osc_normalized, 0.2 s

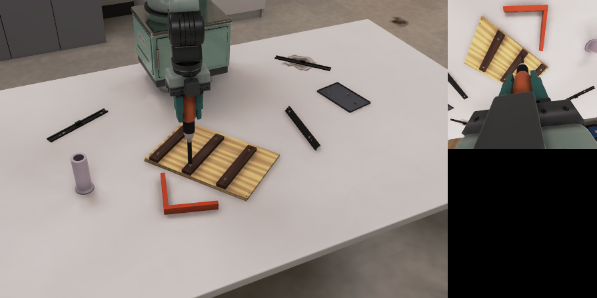R 445 -152 188, 0 1 -100, -11 -99 -1, 35. Camera 1382 -508 884, -70 34 -63, 42 91 2

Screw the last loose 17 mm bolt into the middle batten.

[0.000, 0.004, -0.008, 0.000, 0.000, 0.000, 1.00]
